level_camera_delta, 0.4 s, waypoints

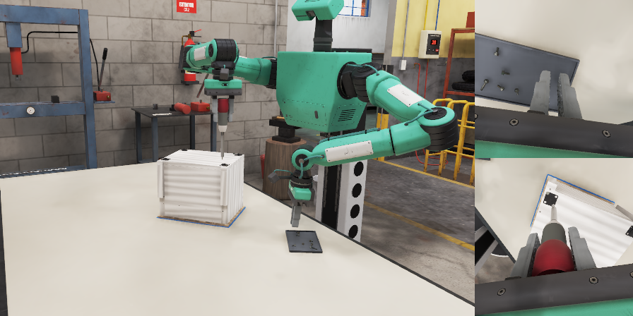R -43 205 1370, 0 100 -1, -97 0 -25, 36. L 188 511 1263, -9 100 2, -6 -3 100, 10. Base. Camera 559, 0 24 97, 100 -2 0

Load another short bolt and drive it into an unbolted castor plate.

R500499500500500500491 L501516496497506498500
